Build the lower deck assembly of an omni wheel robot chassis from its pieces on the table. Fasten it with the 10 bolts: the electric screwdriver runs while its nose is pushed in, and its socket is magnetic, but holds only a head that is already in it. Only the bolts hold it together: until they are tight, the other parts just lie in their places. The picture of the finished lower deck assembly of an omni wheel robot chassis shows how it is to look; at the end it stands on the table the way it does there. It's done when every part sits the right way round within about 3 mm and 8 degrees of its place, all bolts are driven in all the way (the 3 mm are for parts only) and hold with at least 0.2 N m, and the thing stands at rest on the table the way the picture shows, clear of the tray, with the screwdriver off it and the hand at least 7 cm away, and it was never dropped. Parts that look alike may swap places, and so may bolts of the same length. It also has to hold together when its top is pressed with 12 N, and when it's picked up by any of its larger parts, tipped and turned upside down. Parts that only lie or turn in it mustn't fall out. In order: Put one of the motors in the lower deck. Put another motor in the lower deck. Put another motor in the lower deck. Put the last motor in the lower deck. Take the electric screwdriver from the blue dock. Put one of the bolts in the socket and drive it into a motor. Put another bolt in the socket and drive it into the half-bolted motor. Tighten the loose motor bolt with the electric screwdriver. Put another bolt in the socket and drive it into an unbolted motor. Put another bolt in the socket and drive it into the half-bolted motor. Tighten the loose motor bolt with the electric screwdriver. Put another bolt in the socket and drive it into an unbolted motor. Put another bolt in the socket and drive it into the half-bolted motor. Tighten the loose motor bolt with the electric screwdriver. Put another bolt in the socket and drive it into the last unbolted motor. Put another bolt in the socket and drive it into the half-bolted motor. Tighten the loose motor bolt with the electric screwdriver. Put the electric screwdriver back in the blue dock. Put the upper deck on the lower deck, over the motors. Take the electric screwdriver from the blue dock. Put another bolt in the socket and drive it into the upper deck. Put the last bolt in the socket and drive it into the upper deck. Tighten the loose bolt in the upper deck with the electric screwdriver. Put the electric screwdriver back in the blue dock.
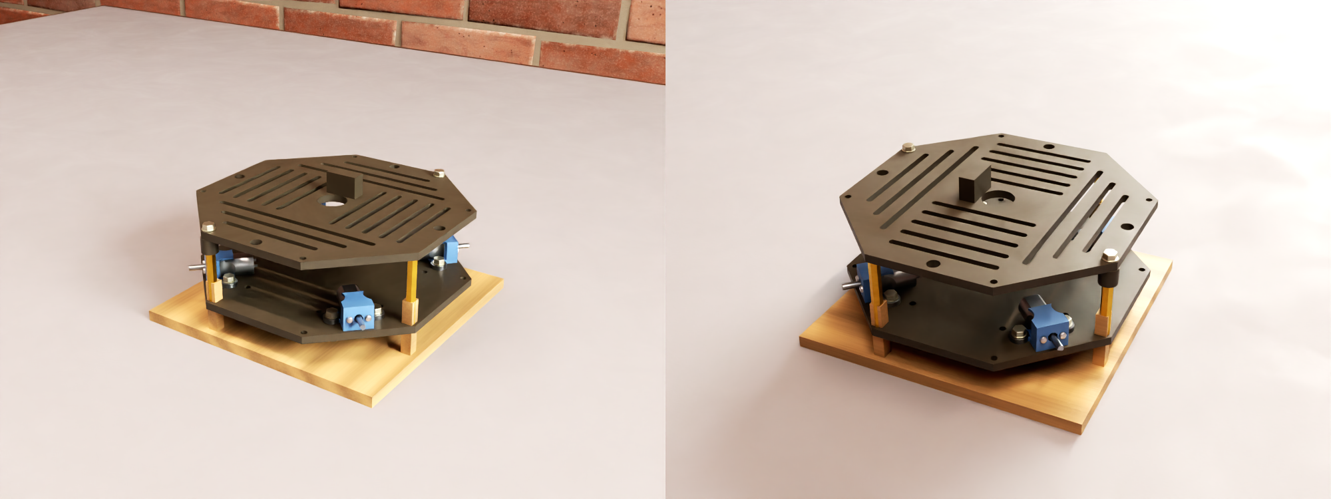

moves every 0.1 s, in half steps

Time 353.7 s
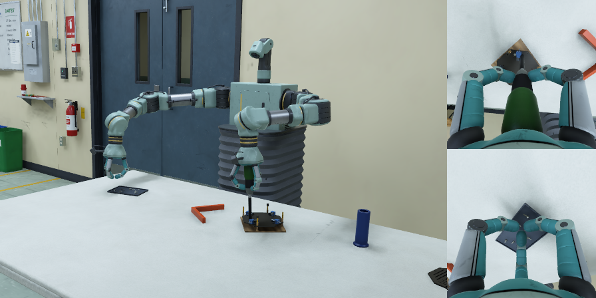C510 R387616702496599487522513597009t500487632i511507633m489506633e416539773 L526597605506600494401506510024t500520631i515489632m481493632e587532638

hold
hold
hold
hold
hold
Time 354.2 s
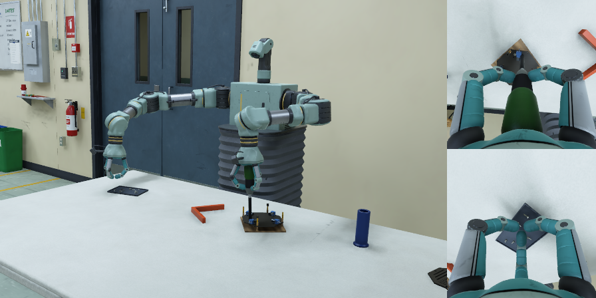C510 R387616702496599487522513597009t500487632i511507633m489506633e416539773 L526597605505600494401506510024t500520631i515489632m481493632e588532638

hold
hold
hold
hold
hold
hold
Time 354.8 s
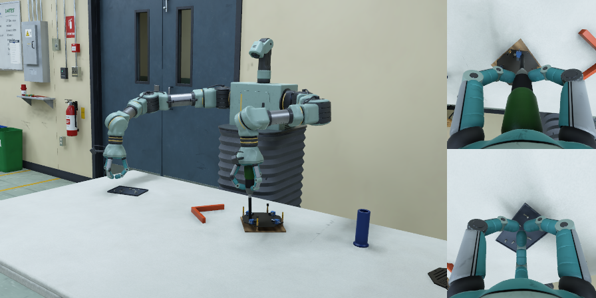C510 R387616702496599487522513597009t500487632i511507633m489506633e416539773 L526597605505600494401506510024t500520631i515489632m481493632e588532638

hold
L504504503
hold
hold
hold
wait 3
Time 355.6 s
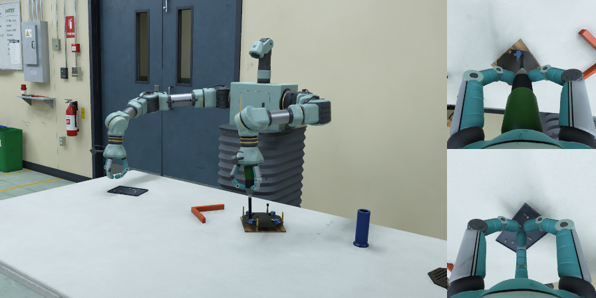C510 R387616702496599487522513597009t500487632i511507633m489506633e416539773 L526597605505600494401506510024t500520631i515489632m481493632e588532638

hold
hold
hold
hold
hold
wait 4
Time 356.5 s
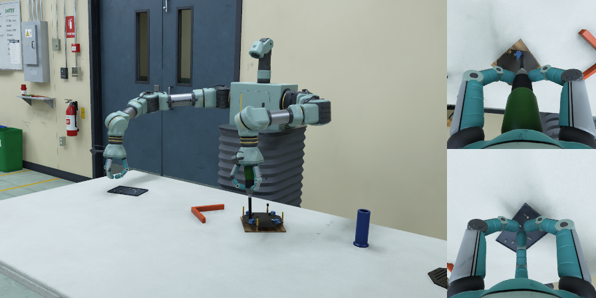C510 R387616702496599487522513597009t500487632i511507633m489506633e416539773 L526597605505600494401506510024t500520631i515489632m481493632e588532638

Li480514481
hold
hold
hold
hold
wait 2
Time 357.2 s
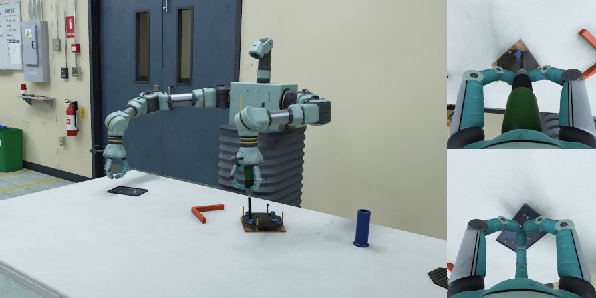C510 R387616702496599487522513597009t500487632i511507633m489506633e416539773 L526597605505600494401506510024t500520631i515489631m481493632e588532638

hold
hold
hold
hold
hold
Li479514481
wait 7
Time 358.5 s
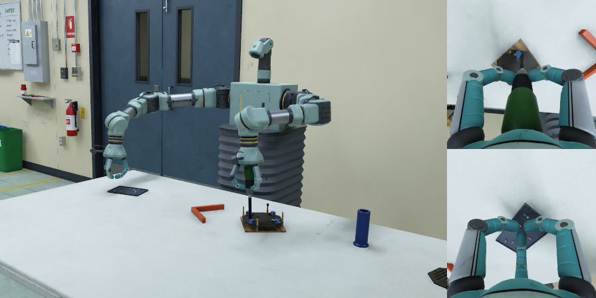C510 R387616702496599487522513597009t500487632i511507633m489506633e416539773 L526597605505600494401506510024t500520631i515489632m481493632e588532638

R502498500
R502506502 L503502505500500500500
R504516503 L503502507496500499500
R504532503 L501502514488500498500
R506544503 L500504524480500496500
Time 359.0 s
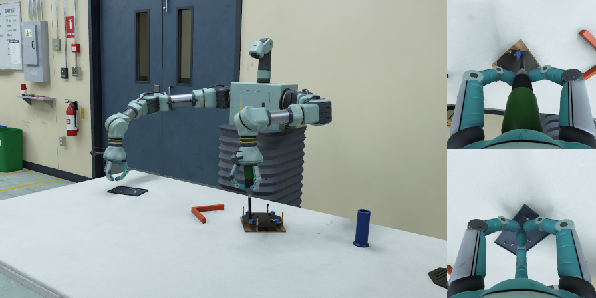C510 R387620702496599487522513597009t500487632i511507633m489506633e416540773 L526597606506599490401507509024t500520631i515489632m481493632e588532638

R506554503 L498506534470502495500
R504554503 L497510540463502493500
R504546503 L494512544457502492500e492508501
R502534502e509526483 L494514546457502492500
R502524500 L494512542461502493500
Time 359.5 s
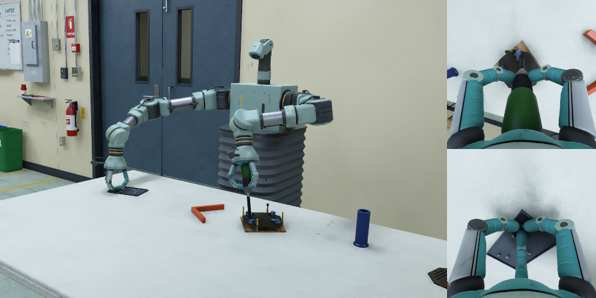C510 R388630702496599488522513597009t500487632i511507633m489506633e417547772 L525599613510593465401514508024t500520631i515489632m481493632e589532638

R500512500 L496506534468502496500
L500502524478500498500
L501496516e484486501
L503490509494500499500m524510481
Ri502501502 L501488506m524510482
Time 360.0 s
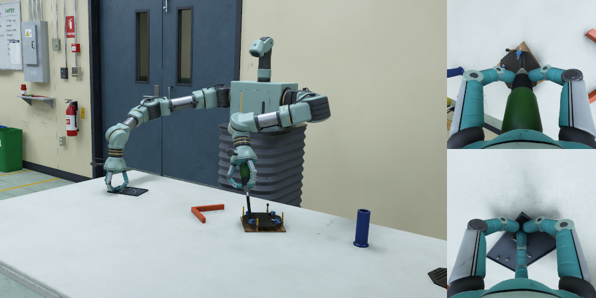C510 R387631702496599487522513597009t500487632i510506631m489506633e418547771 L525599616512588454402516506024t500520631i515489632m481492632e586529639

L501490504i480513482
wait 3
Rt500499501i503501503
hold
Ri503502503 Lm523510482
hold
Ri503502503
Ri504502503
hold
L502496502
hold
Rt500505500i498498502m504497500 L501492504500502500500
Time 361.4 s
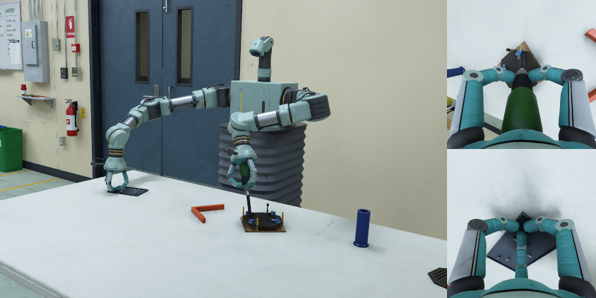C510 R387630702496599487522513597010t500487633i511506632m489506633e418547770 L525598617512588453402517507024t500520631i515489632m481492632e586528639

Ri497498501 L499482506502508498500
Rt500505500i496498501m505498500 L498466512509518494500
Rt500505500i496498501m505498500 L494440519516532489500
R504496503t500501499i500501500m501500499 L491418527523548484500
R504502503t500502497i497499497m504498496 L487398536528564481500
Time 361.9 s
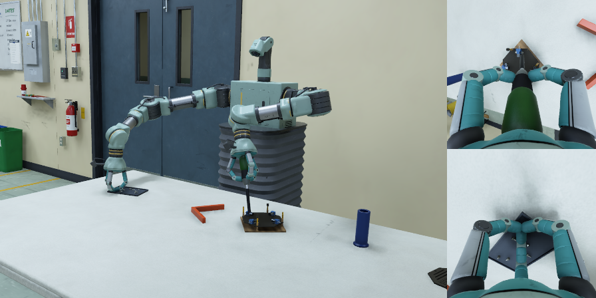C510 R387630702496599487522513597000t500492634i507504633m493504634e418546771 L524591619510590458405521522024t500520631i515489632m481492632e587523639

Rt500503496i495497495m506497494 L484390544533574477500
Rt500503498i496498497m505497497 L484390546534582480500
L483396548534584482500
L483404548535586486500
L481412547533588488500
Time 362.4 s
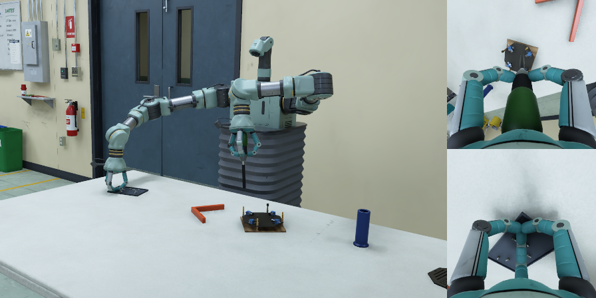C510 R387631702496599487522513597000t500492632i507504632m493504633e418547770 L520572628504597475434522572024t500520631i515489632m481492632e588508641

R504498503 L484422546532590492500
R504494503 L486432544529588495500
R504486503 L489442541527580499500
R502474502 L491452537524570500500
R502456502 L495464528518552501500
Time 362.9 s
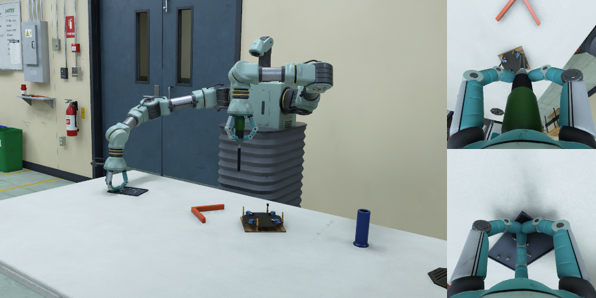C510 R387630702496599487522513597000t500492632i507504632m493504633e417546771 L517559637499600494484506599024t500520631i515489632m481492632e588501643

R508444499498502498500 L496478520512536500500
R519438493497508493500 L500488510
R539440487494516487500
R564448475490526478500
R588456465487536469500
